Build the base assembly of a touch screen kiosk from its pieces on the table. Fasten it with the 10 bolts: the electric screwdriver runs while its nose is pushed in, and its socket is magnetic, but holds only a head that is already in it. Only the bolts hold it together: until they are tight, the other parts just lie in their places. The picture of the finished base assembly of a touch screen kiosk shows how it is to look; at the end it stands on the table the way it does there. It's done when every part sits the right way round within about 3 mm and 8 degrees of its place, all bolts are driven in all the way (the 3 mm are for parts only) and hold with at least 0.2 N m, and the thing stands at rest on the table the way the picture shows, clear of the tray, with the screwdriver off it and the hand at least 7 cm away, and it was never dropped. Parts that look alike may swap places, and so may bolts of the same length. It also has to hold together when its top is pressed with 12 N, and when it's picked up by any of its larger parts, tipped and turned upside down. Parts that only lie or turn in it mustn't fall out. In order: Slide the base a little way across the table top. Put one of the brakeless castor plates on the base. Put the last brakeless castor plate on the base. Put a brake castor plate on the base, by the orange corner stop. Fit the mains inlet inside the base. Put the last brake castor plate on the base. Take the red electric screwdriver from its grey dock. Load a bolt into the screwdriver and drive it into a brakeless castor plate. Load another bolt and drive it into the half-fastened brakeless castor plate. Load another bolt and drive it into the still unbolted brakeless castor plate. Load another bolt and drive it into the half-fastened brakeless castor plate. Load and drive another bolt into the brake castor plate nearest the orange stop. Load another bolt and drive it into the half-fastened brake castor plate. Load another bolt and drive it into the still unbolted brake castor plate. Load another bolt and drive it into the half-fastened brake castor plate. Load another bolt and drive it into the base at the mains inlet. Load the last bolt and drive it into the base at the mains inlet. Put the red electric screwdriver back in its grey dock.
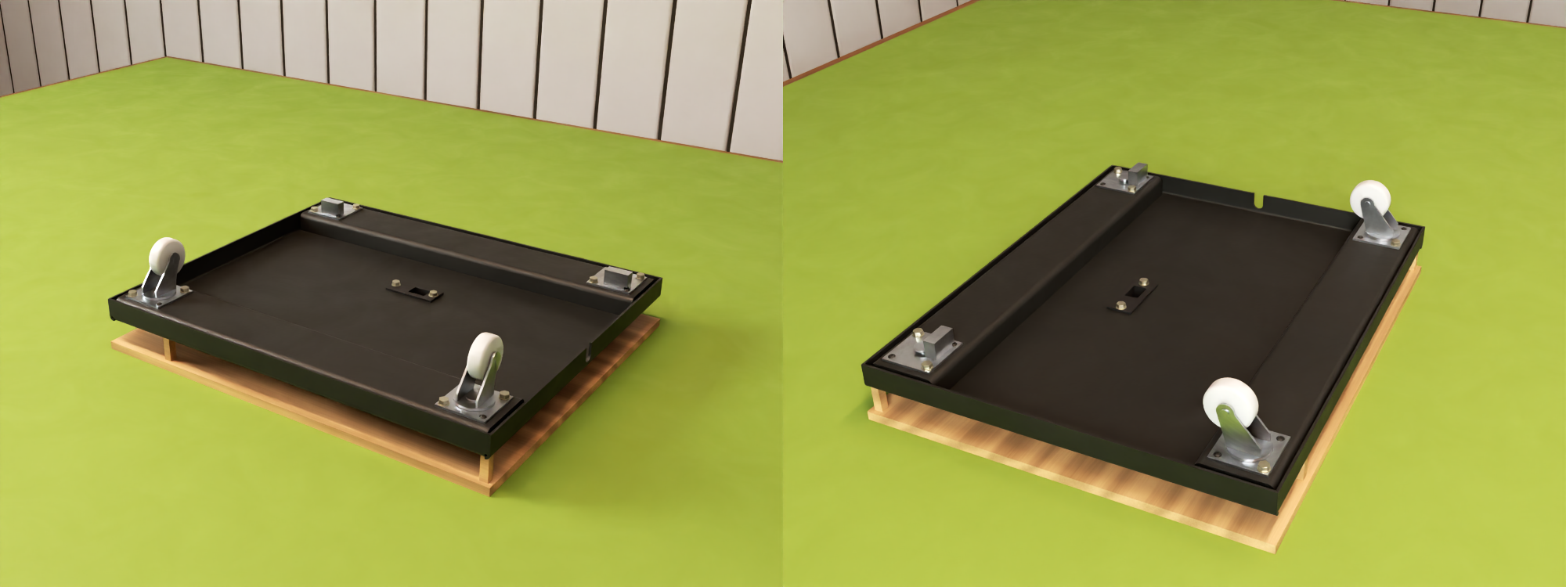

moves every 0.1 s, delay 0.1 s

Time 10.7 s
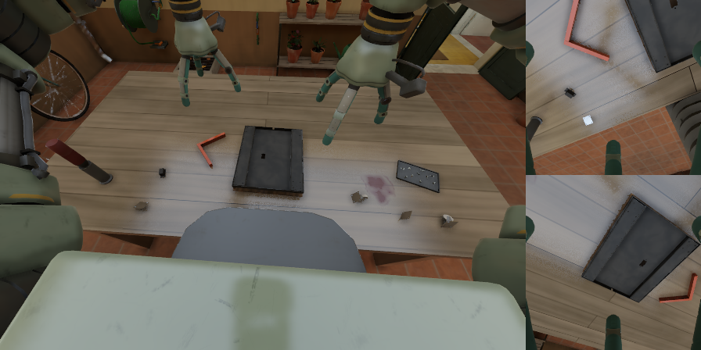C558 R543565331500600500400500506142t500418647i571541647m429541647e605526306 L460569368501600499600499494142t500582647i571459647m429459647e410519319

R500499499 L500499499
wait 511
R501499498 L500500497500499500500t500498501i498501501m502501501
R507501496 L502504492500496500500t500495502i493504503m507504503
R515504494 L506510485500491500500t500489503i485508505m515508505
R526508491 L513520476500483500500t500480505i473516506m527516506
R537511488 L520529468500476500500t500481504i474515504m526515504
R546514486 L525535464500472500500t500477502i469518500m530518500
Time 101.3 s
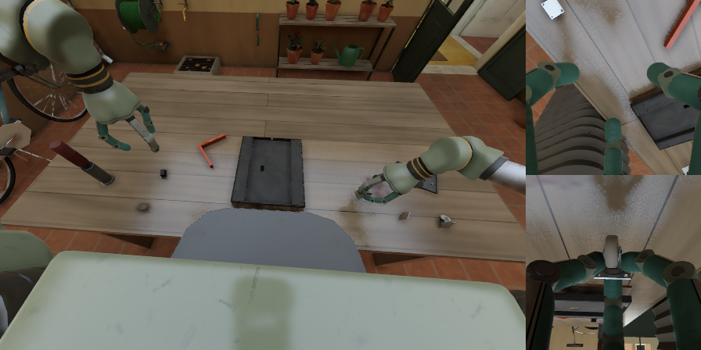C558 R585633318454589501456479413012t500484646i513507646m489506645e642560257 L420583330501600500507500600070t500543647i537479646m463479646e367538286

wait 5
Rm505497497
hold
hold
hold
hold
Rm505497498
hold
Rt500512494i490488493
hold
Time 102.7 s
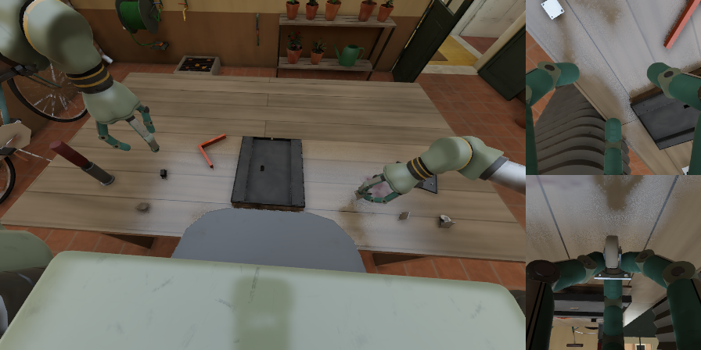C558 R585633318454589501456479413012t500485646i513507646m489506645e642560257 L420583330501600500507500600070t500543647i537479646m463479646e367538286

hold
hold
R499499500499500499500
R495499504497502495500
R490499510493504489500
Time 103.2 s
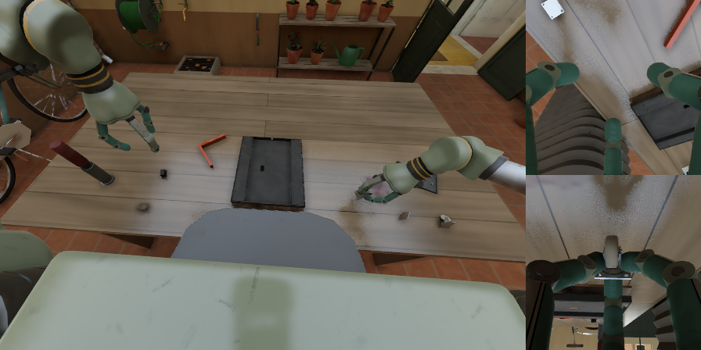C558 R585633318455589500456478413012t500485646i513507646m489506645e642560257 L420583330501600500507500600070t500543647i537479646m463479646e367538286

R482499519488508478500m504497498
R476500527484512468500e466499581
R470500534482515460500
R468499538483517455500
R466498538486517452500
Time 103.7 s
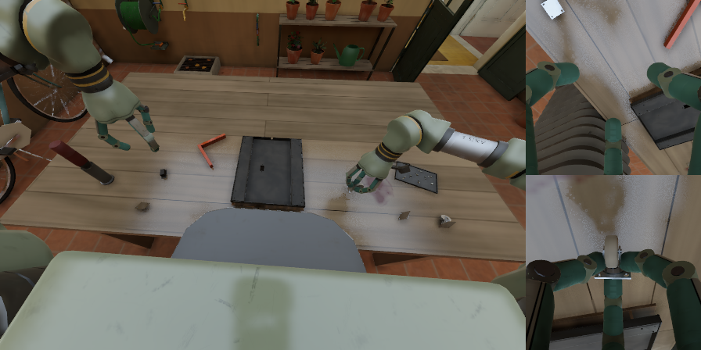C558 R578634327489598486437482424012t500485646i513507646m489506645e632560279 L420583330501600500507500600070t500543647i537479646m463479646e367538286

R466499536489517450500
R466501535492515449500
R467503534494514451500i490488492
R471508530497511457500
R477513525499508465500
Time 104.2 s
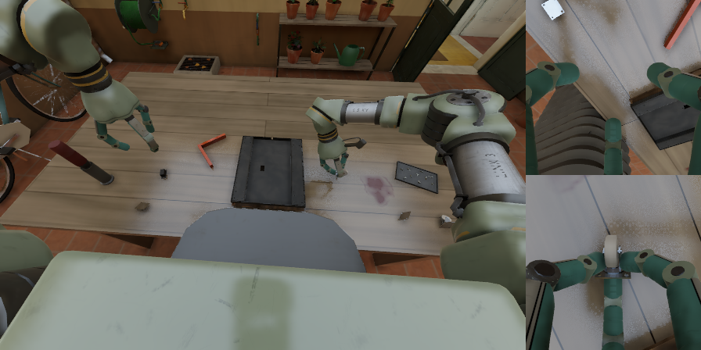C558 R566635341548581468423522441012t500485646i513507646m489506645e592555317 L421583329501600500507500600070t500543647i537479646m463479646e367537286

R486516516500505477500t500511494
R493517508501502488500
R498513502
R500509500i490489493
R501504500
